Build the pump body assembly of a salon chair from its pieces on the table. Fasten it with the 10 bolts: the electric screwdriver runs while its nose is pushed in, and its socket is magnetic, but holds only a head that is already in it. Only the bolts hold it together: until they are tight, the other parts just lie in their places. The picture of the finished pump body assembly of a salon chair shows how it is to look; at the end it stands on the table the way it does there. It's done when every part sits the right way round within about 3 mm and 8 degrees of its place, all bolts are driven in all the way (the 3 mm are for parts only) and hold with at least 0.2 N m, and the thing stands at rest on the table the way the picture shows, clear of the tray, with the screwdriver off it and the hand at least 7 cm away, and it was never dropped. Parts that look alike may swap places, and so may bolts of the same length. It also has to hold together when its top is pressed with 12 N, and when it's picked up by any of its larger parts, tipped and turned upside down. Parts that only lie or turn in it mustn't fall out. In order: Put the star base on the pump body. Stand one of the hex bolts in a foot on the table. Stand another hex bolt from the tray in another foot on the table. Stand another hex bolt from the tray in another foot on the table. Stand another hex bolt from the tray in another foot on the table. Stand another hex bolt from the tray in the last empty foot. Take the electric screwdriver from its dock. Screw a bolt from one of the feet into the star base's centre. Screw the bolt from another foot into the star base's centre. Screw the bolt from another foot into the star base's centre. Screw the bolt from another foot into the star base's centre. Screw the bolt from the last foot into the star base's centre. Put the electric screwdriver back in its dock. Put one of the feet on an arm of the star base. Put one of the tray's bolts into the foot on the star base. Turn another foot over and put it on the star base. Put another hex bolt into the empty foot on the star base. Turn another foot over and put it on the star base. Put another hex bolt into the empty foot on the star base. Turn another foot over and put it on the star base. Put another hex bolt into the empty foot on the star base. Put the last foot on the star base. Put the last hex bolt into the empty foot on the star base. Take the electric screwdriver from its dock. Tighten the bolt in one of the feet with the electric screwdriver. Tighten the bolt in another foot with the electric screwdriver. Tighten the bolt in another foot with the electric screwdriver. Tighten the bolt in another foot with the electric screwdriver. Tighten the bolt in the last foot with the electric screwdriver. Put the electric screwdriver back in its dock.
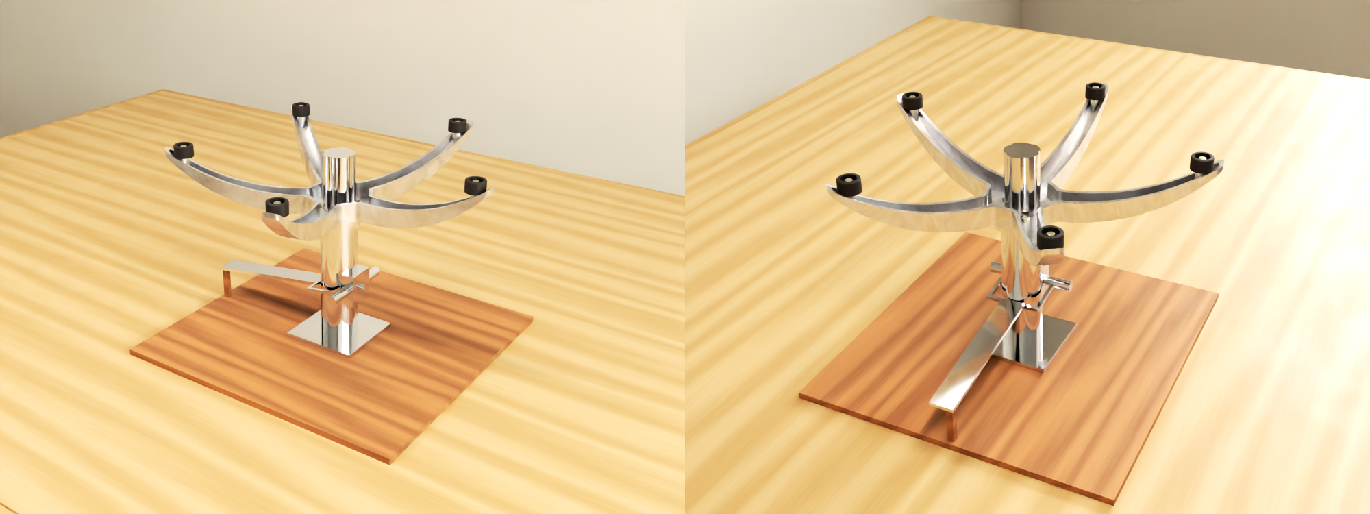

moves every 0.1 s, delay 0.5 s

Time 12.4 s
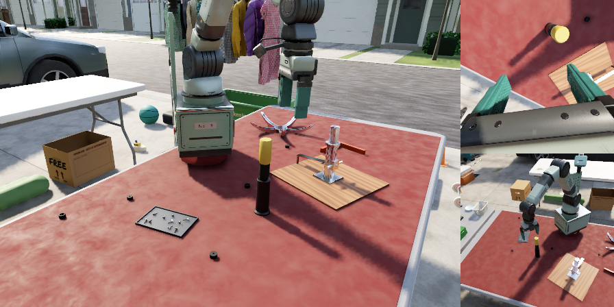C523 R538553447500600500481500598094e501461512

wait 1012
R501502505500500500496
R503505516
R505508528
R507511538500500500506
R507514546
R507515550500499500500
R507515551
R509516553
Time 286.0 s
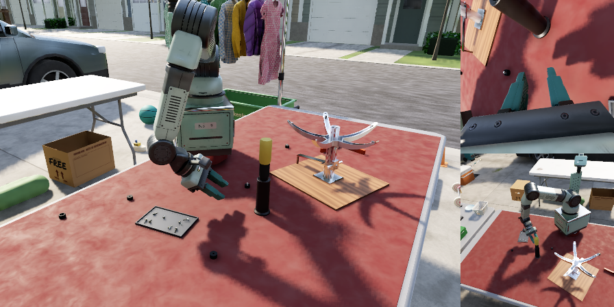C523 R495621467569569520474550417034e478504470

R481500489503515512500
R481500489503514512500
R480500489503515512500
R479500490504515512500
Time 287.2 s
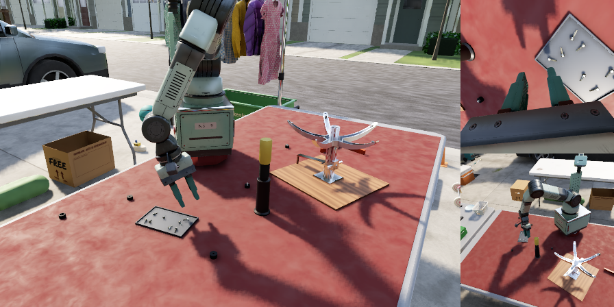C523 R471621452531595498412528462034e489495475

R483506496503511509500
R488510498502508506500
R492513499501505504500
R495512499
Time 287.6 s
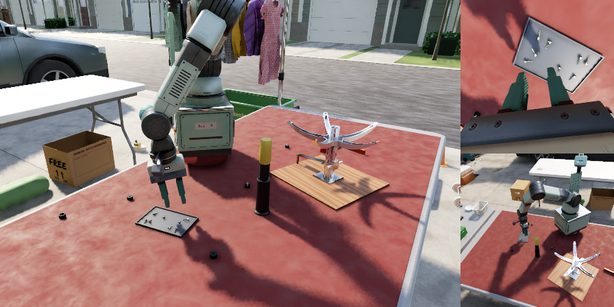C523 R462621449515599498403514483034e495497476

R498510499
R500506500
hold
hold
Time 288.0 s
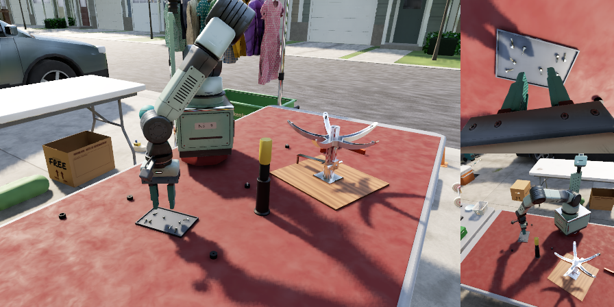C523 R455623448502600500400502500034e500502474

R500500500
hold
hold
hold
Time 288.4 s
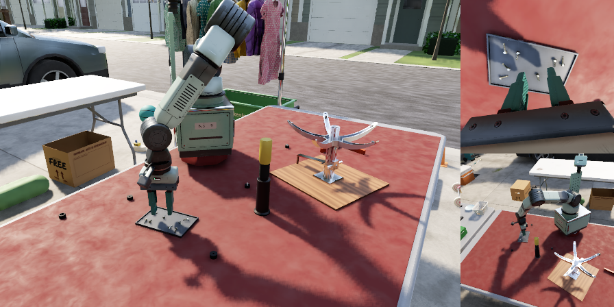C523 R454627447500600500400500502034e499505473

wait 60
R500500500500500500478
R500501499
R500503499
R500504499500501500500
R501504499
R501505499
R501505500500501500500
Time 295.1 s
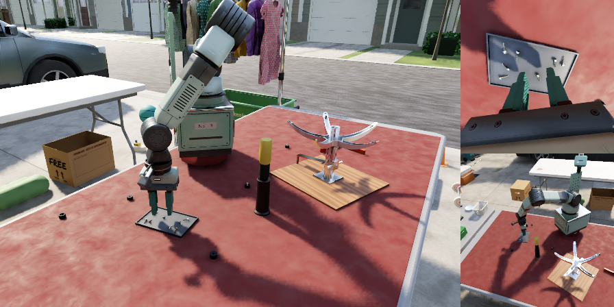C523 R454627448500600500400500501024e499505473

R500505500
R500505500
R500505500
R500505500
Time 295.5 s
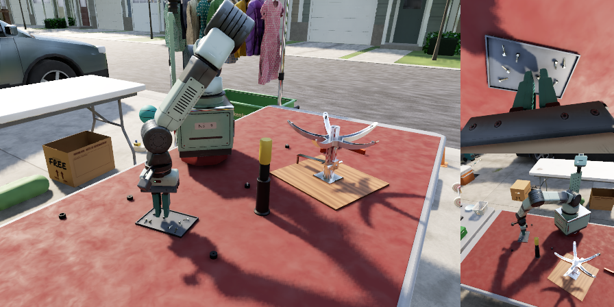C523 R454629447500600500400500502012e499507472

R500505499
R500504499
R500504500
R499504500
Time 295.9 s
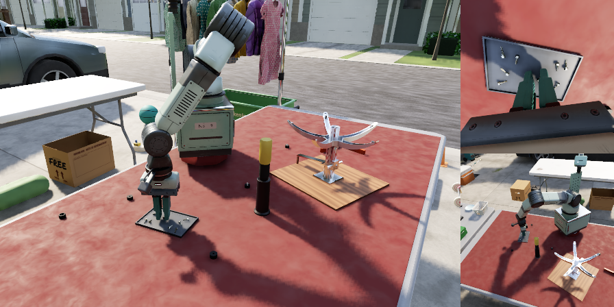C523 R454631447500600500400500503012e499508471

R499503500
R500500500
hold
hold
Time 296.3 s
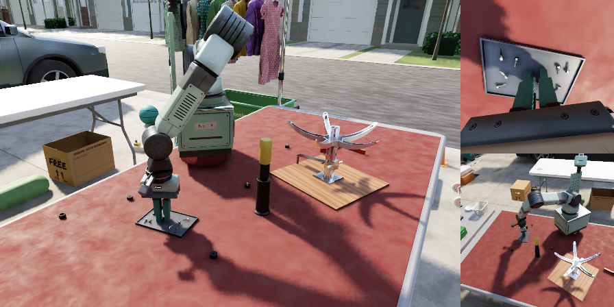C523 R454633447500600500400500503012e498510471

hold
hold
hold
hold
hold
R500500500500500500488
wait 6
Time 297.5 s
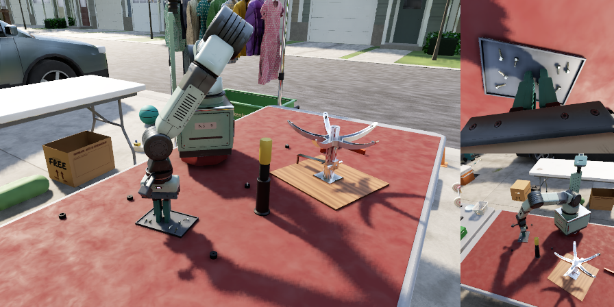C523 R454633447500600500400500503011e498510471

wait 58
R499497500
R499493500
R501489499500499499500
R503487498500497498500
R505485496501494495500
R506486494501491493500
R508487492500489490500
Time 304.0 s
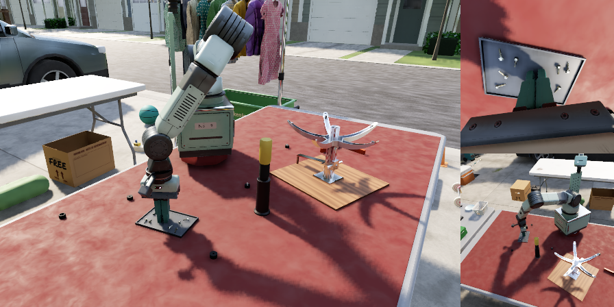C523 R454633447500600500400500503006e498510471

R510489491500487489500
R512489490499485487500
R513489490499485487500
R512490490498486487500
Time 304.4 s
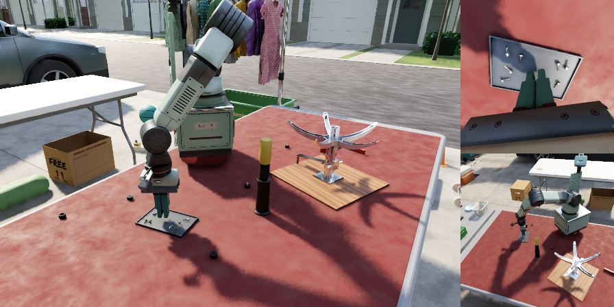C523 R455628446503600501400503499006e498506472

R513491490497486487500
R512492490496487487500
R512493491496487487500
R511493491495487486500
